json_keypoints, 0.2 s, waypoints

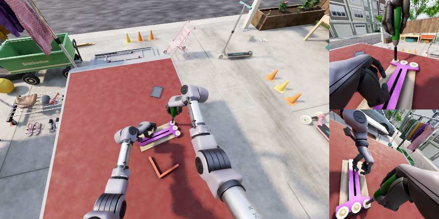R 646 -54 924, -4 3 -100, 33 94 1, 23, tips 15 28 124, 22 65 125, 5 67 125, -12 43 56, -28 40 51. L 570 68 802, -7 -54 -84, -94 32 -13, 5, tips 16 -32 108, 22 -60 109, 5 -44 74, -11 -40 66, -27 -38 59. Base. Head 0 58. Camera 229 0 1627, 53 0 -85, 0 -100 0
{"right": {"points": [650.6, -57.7, 1044.4, 639.0, -74.6, 924.2, 653.2, -34.3, 924.8], "thumb": [15.3, 28.4, 123.8], "index": [22.1, 65.5, 125.1], "middle": [5.0, 66.8, 125.2], "ring": [-11.8, 42.8, 55.6], "little": [-27.7, 40.1, 51.1]}, "left": {"points": [578.1, 132.5, 902.2, 558.3, 71.6, 799.9, 581.7, 63.5, 803.3], "thumb": [15.8, -31.8, 108.3], "index": [22.1, -60.1, 109.4], "middle": [5.0, -43.5, 74.0], "ring": [-11.3, -39.9, 65.8], "little": [-27.0, -37.6, 59.2]}, "base": [0.0, 0.0, 0.000], "head": [-0.001, 1.012]}

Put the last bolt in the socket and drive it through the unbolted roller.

{"right": {"points": [648.7, -57.9, 1039.6, 639.3, -67.9, 919.5, 648.6, -41.5, 919.9], "thumb": [18.3, 58.3, 111.9], "index": [21.1, 49.3, 119.4], "middle": [4.0, 51.8, 119.3], "ring": [-11.6, 42.4, 56.0], "little": [-27.5, 40.1, 51.0]}, "left": {"points": [577.4, 132.6, 901.9, 557.6, 71.6, 799.7, 580.9, 63.6, 803.0], "thumb": [15.9, -31.9, 108.3], "index": [22.5, -60.2, 109.5], "middle": [5.0, -43.5, 74.1], "ring": [-11.4, -39.9, 65.8], "little": [-27.1, -37.6, 59.3]}, "head": [0.001, 1.012]}
